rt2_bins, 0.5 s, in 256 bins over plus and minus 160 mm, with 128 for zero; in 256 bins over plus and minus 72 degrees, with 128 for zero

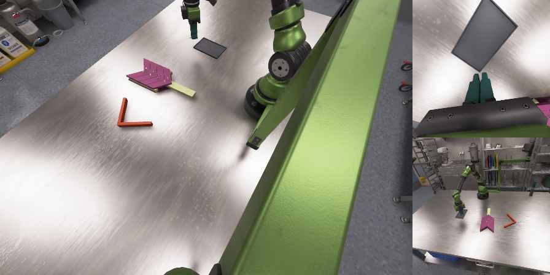R 443 -147 829, 0 0 -100, -70 71 0, 6. Camera 11 450 1282, 21 -34 -92, -85 -52 0

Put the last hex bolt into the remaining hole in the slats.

0 135 171 137 128 128 54 245
